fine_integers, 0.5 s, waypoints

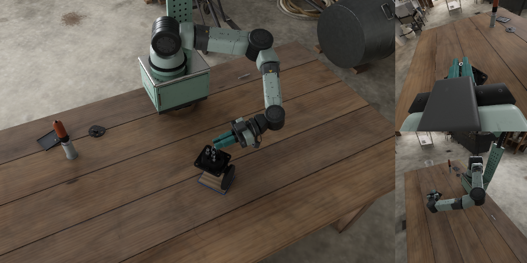R 445 -28 209, -13 -95 -30, -99 14 -1, 9. Camera 1028 -410 1113, -57 29 -77, 44 90 2
44547,-2766,20927,13044,-15107,9749,927

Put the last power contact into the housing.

44651,-1772,20439,12103,-13952,10455,12
